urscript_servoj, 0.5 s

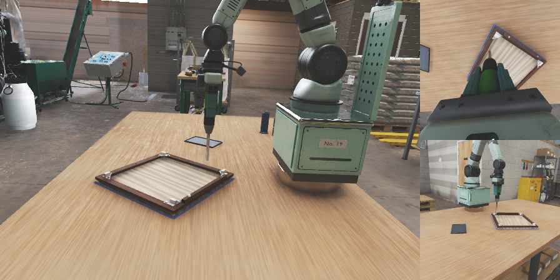R joints 0 19 2 134 -2 26 -1, 336 -19 216, 0 0 -100, -8 100 0, 35. Camera 373 879 396, -4 -96 -29, -100 3 5
servoj([-0.0006, 0.3390, 0.0385, 2.3389, -0.0386, 0.4617, -0.0135])
rq_move(160)

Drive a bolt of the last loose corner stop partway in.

servoj([-0.0603, 0.3211, 0.0431, 2.4374, -0.0404, 0.3841, 0.0517])
rq_move(187)
